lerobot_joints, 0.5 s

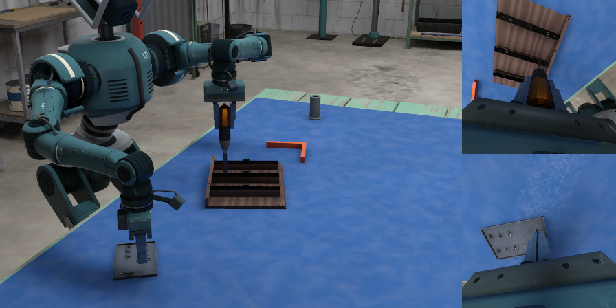R joints 80 44 -76 50 -100 90 -43, 585 -426 44, 0 1 -100, 74 -67 0, 2. L joints 99 24 -84 98 -80 99 26, 429 56 184, -1 0 -100, -76 -65 1, 32. Torso joints 278. Base. Camera 1478 -1224 747, -58 73 -37, 78 62 -1
{"right_j1.pos": 79.6, "right_j2.pos": 44.3, "right_j3.pos": -76.4, "right_j4.pos": 50.1, "right_j5.pos": -99.7, "right_j6.pos": 89.7, "right_j7.pos": -43.3, "right_grip.pos": 2, "left_j1.pos": 99.4, "left_j2.pos": 24.0, "left_j3.pos": -83.7, "left_j4.pos": 98.1, "left_j5.pos": -79.6, "left_j6.pos": 98.8, "left_j7.pos": 26.1, "left_grip.pos": 29, "t1.pos": 277.8, "forward.pos": 0.0, "left.pos": 0.0, "turn_left.pos": 0.0}

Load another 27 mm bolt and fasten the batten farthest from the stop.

{"right_j1.pos": 79.7, "right_j2.pos": 44.3, "right_j3.pos": -76.4, "right_j4.pos": 49.9, "right_j5.pos": -99.7, "right_j6.pos": 89.8, "right_j7.pos": -43.3, "right_grip.pos": 0, "left_j1.pos": 99.1, "left_j2.pos": 23.9, "left_j3.pos": -83.9, "left_j4.pos": 98.2, "left_j5.pos": -79.7, "left_j6.pos": 98.7, "left_j7.pos": 26.1, "left_grip.pos": 0, "t1.pos": 277.8, "forward.pos": 0.1, "left.pos": 0.1, "turn_left.pos": 0.0}
